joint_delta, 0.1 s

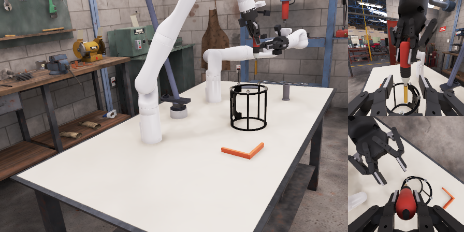R joints 30 29 -46 59 29 86 148, 412 107 414, 22 17 -96, 60 -80 0, 31. L joints -51 91 -105 93 6 69 74, 435 173 370, -34 -94 0, -94 34 0, 55. Camera 917 -1345 588, -54 77 -34, 83 55 -8

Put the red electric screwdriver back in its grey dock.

R500500500499500501500471 L501501501505501495501500
